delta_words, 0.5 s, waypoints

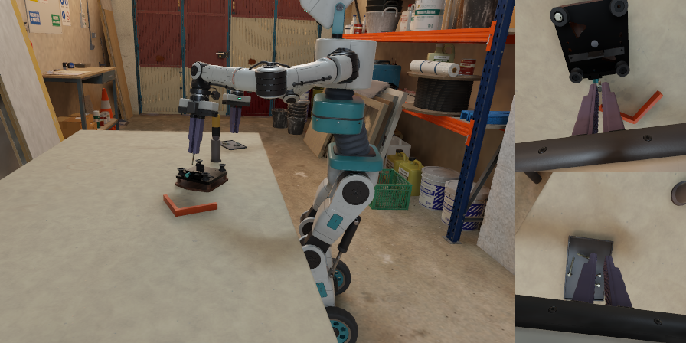R -95 405 1780, -6 99 -16, -84 -13 -53, 13. L -202 355 1248, -9 98 -19, 91 0 -42, 7. Base. Camera 491, 1 32 95, 100 -4 0

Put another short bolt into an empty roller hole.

R left 9 down 4 away 35 tipaway 1 cw 37 tipright 8 L right 0 tipaway 0 close 7 B500500500
